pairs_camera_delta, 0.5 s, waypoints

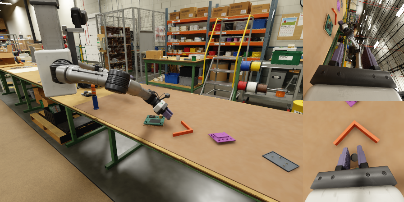R 113 91 1040, 73 68 -4, -36 33 -87, 22. L -175 -176 1416, 65 24 -72, -3 -94 -35, 50. Base. Camera 537, -2 -94 -35

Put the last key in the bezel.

R: position x=-62 y=-30 z=+103 rotation rx=+0.0 ry=-8.2 rz=-2.7 grip=-7 | L: position x=+0 y=+0 z=+0 rotation rx=+0.0 ry=+0.0 rz=-0.1 | base forward=+0 left=+0 turn_left=+0.0
